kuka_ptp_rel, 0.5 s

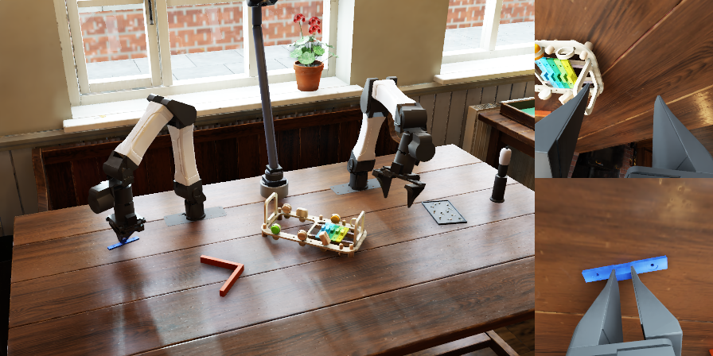R joints -61 3 124 53 90 -79, 147 -544 22, 0 1 -100, -31 95 1, 17. L joints 8 20 75 76 72 -50, 424 228 144, 10 -32 -94, 87 49 -7, 75. Camera 1708 -642 952, -84 30 -44, 34 94 -1

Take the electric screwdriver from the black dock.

R: GRIP(15.4)
L: PTP_REL {A1 -14.63, A2 1.86, A3 -1.94, A4 0.53, A5 -8.14, A6 19.33}
